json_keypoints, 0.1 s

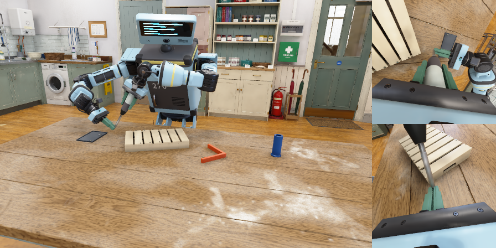R 501 -179 64, -1 79 -61, 100 1 0, 2. L 501 -90 193, 0 -51 -86, 1 -86 51, 35. Base. Camera 1623 489 491, -93 -22 -31, -24 97 2
{"right": {"points": [502.5, -273.5, 137.4, 490.0, -179.1, 63.7, 511.7, -178.7, 63.6]}, "left": {"points": [501.2, -28.4, 296.0, 501.6, -113.4, 206.9, 501.2, -65.8, 178.6]}, "base": [0.0, 0.0, 0.000]}

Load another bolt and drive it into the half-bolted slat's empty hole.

{"right": {"points": [502.2, -273.7, 137.4, 490.7, -179.5, 63.3, 510.7, -179.2, 63.2]}, "left": {"points": [501.5, -27.3, 297.9, 501.6, -107.9, 206.2, 501.2, -68.9, 183.1]}, "base": [0.1, 0.1, 0.000]}
